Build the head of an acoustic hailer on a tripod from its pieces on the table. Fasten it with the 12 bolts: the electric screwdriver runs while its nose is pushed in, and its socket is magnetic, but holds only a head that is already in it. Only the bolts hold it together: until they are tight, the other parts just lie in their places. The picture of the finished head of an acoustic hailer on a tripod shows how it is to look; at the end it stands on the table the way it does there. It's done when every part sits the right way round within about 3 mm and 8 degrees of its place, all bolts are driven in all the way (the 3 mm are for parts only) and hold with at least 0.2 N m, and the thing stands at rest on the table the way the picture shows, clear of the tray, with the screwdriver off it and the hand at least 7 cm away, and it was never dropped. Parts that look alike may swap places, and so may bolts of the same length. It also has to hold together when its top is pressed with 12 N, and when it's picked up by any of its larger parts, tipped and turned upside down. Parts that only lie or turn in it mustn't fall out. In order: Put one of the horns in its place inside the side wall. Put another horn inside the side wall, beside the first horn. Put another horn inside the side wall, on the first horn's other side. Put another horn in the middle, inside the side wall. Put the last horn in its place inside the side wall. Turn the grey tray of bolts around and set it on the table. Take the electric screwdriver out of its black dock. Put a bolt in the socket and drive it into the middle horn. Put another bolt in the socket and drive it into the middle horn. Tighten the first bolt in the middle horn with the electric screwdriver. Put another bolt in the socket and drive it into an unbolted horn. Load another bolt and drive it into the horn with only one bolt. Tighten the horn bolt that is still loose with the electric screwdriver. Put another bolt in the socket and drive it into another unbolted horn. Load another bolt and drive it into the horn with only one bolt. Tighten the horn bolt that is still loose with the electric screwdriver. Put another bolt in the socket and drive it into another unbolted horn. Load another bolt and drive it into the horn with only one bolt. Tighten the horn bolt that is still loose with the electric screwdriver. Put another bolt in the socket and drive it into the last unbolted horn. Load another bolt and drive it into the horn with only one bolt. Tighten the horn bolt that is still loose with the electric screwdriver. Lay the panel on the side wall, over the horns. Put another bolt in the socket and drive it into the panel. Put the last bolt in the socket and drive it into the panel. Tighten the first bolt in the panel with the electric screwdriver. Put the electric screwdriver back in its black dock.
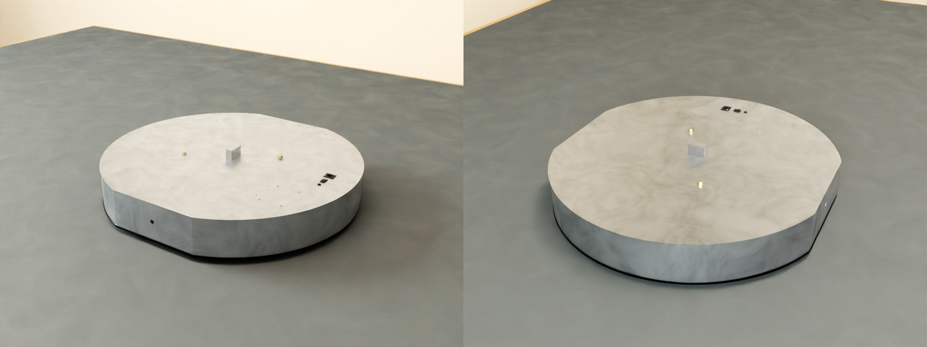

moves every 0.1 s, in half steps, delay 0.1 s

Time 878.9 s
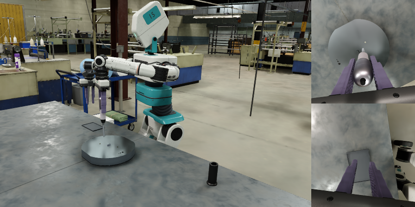C516 R390626683499600500588501547030e393566758 L431605572500600499458501591036e505550566

L490508503
L498504501
hold
hold
